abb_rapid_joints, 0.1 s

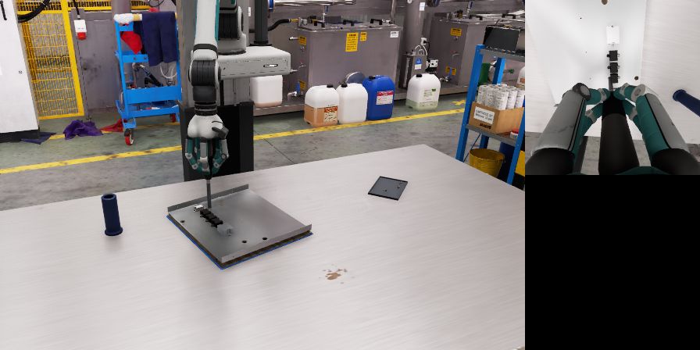R joints 24 43 101 -1 30 110, 574 -228 159, 8 -4 -100, -69 -72 -3, 21, tips 0 -20 146, 18 -8 146, 12 13 146, -8 16 145, -18 -3 145. Torso joints 780. Base. Camera 1704 -528 650, -85 35 -40, 38 93 0
MoveAbsJ [23.8,43.4,101.0,-0.7,30.3,110.4], vmax, fine, tool0;
g_MoveTo 21.0;
Set_thumb [0.0,-19.7,146.0];
Set_index [17.6,-7.7,146.0];
Set_middle [12.5,12.6,146.1];
Set_ring [-8.0,16.1,145.2];
Set_little [-18.4,-2.6,145.2];
Set_torso [780.0];
Set_base [0.0,0.0,0.0];

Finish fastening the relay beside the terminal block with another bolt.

MoveAbsJ [23.8,44.0,101.0,-0.7,29.7,110.5], vmax, fine, tool0;
g_MoveTo 23.4;
Set_thumb [3.0,11.3,124.0];
Set_index [-25.2,9.3,102.1];
Set_middle [-15.5,-21.0,107.2];
Set_ring [11.1,-18.8,112.2];
Set_little [22.6,4.3,107.3];
Set_base [0.0,-0.2,0.0];
